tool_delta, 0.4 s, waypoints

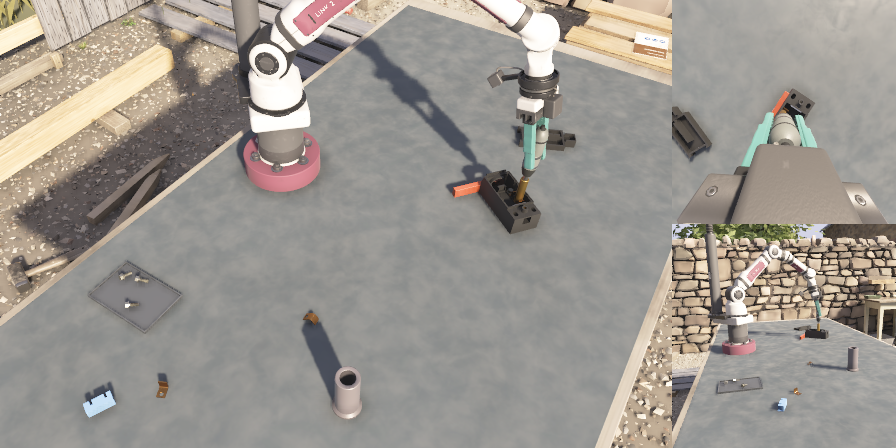R 386 737 865, 16 97 -18, -69 -2 -72, 30. Camera 880, 0 73 68, 100 0 0

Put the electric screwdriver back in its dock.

R501499495504501501470
